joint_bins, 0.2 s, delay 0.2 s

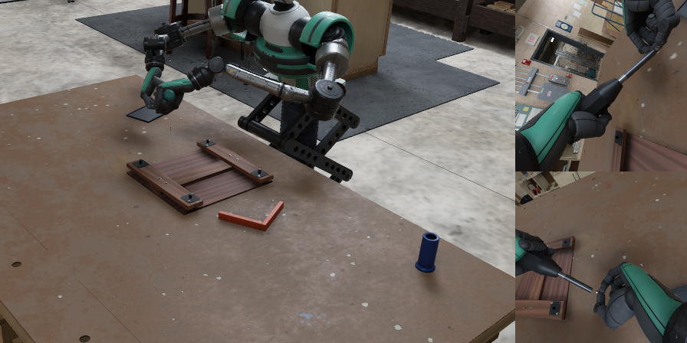R joints 75 42 -58 103 73 -65 90, 571 -15 858, -20 78 -59, 85 -16 -50, 0, tips 18 40 105, 20 53 107, 7 44 65, -10 42 58, -22 41 52. L joints 80 44 -59 101 47 -54 -3, 679 118 897, 52 14 -84, -60 76 -24, 0, tips 36 -65 102, 20 -36 71, 5 -34 71, -9 -29 68, -21 -28 67. Torso joints 143. Base. Camera 1723 1672 1714, -60 -65 -47, -75 66 5

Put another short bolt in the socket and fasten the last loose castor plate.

128 123 131 116 143 122 116 1 128 128 128 128 128 128 128 128 128 128 128 128 128 128 128 128 128 128 128 128 128 128 0 128 128 128 128 128 128 128 128 128 128 128 128 127 128 129 128 128 128 128
